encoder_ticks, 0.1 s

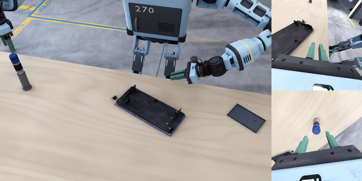R joints 102 72 -67 73 -96 103 -146, 476 -590 264, -1 1 -100, -56 -83 0, 60. L joints 78 69 -94 122 130 -28 95, 330 144 106, 0 -88 -48, -100 0 0, 14. Torso joints 446. Base. Camera 1260 165 959, -67 -15 -72, -22 97 1
3208,2872,1284,2882,956,3216,382,60,2932,2838,978,3441,3524,1731,3134,14,446,0,0,2048

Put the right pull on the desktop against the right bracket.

3208,2872,1284,2881,956,3216,382,60,2943,2830,970,3441,3507,1733,3153,44,446,0,0,2048
